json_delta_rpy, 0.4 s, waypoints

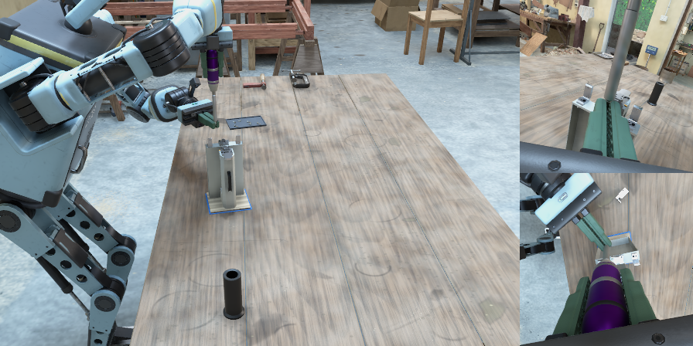R 452 7 378, -1 0 -100, 99 17 -1, 32. L 446 14 219, 57 -82 -7, -82 -57 0, 3. Base. Camera 533 -1383 831, 3 87 -49, 100 -4 -1

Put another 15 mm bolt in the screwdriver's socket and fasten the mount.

{"right": {"position": {"x": 0.2, "y": -0.4, "z": -9.1}, "rotation": {"roll": 0.3, "pitch": -0.2, "yaw": 0.0}, "grip": 0.00}, "left": {"position": {"x": 0.0, "y": 0.0, "z": 3.1}, "rotation": {"roll": 0.0, "pitch": -0.5, "yaw": 0.0}, "grip": 0.04}, "base": {"forward": 0.0, "left": -0.1, "turn_left": 0.0}}
